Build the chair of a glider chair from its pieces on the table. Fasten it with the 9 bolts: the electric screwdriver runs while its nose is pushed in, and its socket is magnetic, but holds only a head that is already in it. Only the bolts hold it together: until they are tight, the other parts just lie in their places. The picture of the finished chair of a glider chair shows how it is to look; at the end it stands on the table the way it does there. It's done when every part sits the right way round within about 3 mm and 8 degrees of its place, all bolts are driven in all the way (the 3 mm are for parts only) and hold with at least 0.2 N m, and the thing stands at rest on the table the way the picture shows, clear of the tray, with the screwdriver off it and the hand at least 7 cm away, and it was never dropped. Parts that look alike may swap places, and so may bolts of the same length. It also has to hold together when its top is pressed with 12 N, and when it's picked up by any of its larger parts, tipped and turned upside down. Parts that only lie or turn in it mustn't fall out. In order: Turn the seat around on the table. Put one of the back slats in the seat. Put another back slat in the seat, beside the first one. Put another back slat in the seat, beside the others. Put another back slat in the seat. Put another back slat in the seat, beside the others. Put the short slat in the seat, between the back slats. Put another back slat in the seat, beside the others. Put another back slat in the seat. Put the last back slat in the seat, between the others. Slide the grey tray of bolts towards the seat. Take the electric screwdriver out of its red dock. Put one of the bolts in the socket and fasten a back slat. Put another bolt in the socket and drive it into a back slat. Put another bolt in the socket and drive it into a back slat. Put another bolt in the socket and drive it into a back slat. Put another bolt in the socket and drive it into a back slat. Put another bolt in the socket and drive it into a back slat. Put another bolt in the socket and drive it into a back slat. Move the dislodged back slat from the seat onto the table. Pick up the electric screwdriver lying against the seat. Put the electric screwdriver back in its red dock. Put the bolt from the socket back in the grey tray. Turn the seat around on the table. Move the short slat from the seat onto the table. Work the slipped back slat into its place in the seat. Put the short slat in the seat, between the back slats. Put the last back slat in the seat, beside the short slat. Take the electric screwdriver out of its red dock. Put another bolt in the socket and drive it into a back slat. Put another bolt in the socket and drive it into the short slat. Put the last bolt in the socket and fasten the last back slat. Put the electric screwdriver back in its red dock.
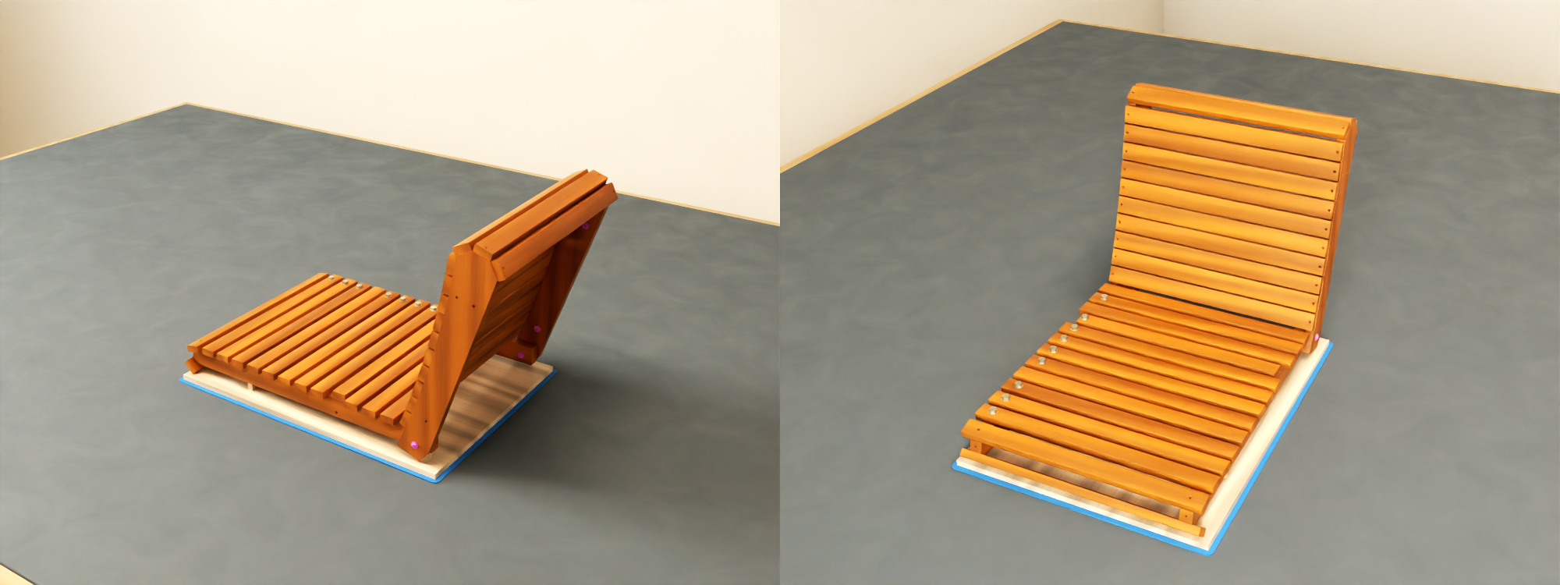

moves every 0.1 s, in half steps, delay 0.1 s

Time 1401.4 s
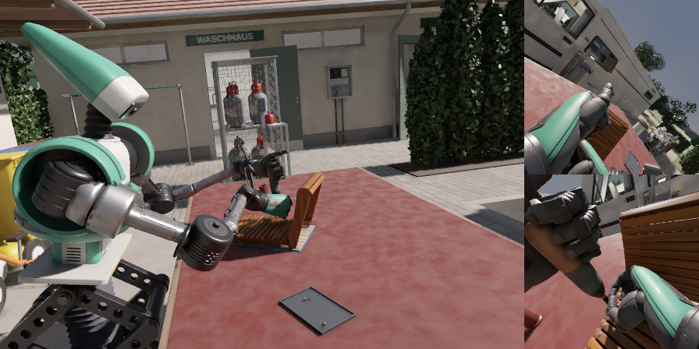C513 R510603551505557582600500494000t517542605i520550607m506544567r490541559l479540554e465578430 L508564537513506401402515488000t554400578i524463562m506464569r489466571l472460574e398591575

Ri500497498
Ri500496498 Li499499497
Ri500497498
Ri500496498
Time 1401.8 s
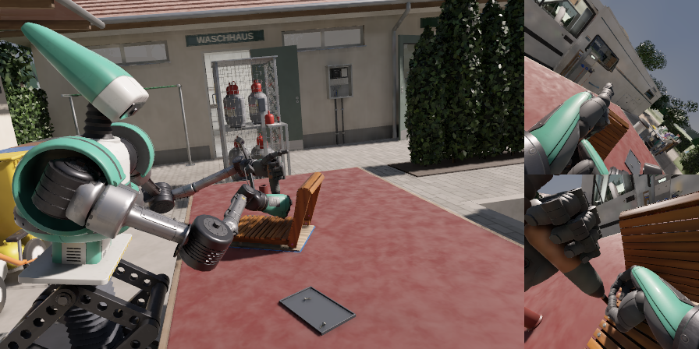C513 R510603551505557582600500494000t517542605i520549607m506544567r490541559l479540554e465578430 L508564537513507401402514488000t554400578i524462562m506464570r489466571l472460574e398590575

Ri500498499
Ri500496498
Ri500497498m500500499
hold
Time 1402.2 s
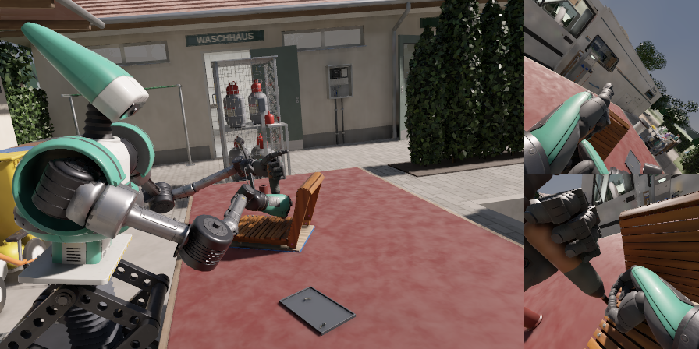C513 R510603551505557582600500494000t517542605i519550607m506544568r490541559l479540554e465578430 L509564537513507401402514488000t554400578i524463561m506464570r489466571l472460574e398590575

Ri501496498
hold
Ri501497498
hold
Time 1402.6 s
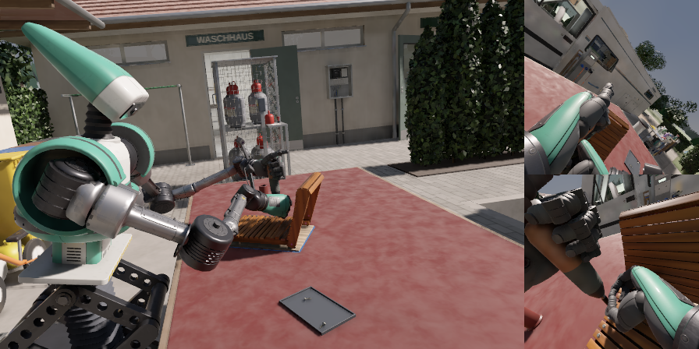C513 R510603551505557582600500494000t517542605i520549607m506544567r490541559l479540554e465578430 L509564537513506401402515488000t554400578i524463562m506464570r489466572l472459574e398590575

hold
hold
Ri500496498
Ri500497499
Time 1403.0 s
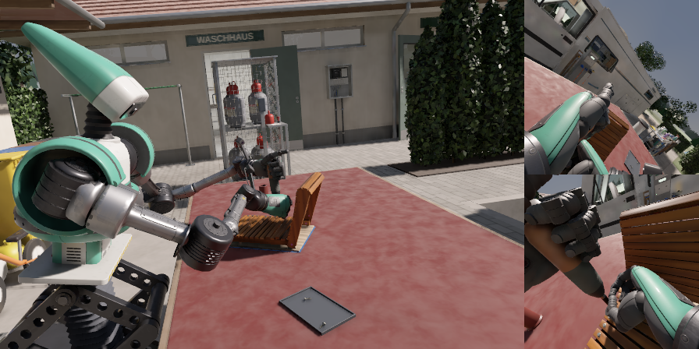C513 R510603551505557582600500494000t517542605i520550607m506544567r490541559l479540554e465578430 L509564537513506401402515488000t555400578i524462562m506464570r489466571l472460574e398591575

Ri500496498 Li499499498
hold
Ri501497498
Ri501496498
